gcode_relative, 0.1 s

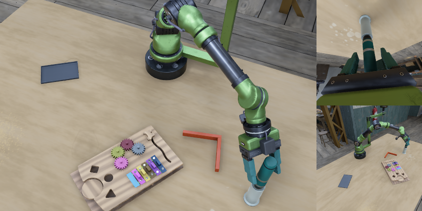R 419 471 163, 37 42 -83, -74 67 0, 66. Camera 936 397 993, -57 -26 -78, -42 91 0

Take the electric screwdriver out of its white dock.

G91 G1 X0.0 Y0.0 Z0.0 A0.0 B0.0 C0.0 S25.6
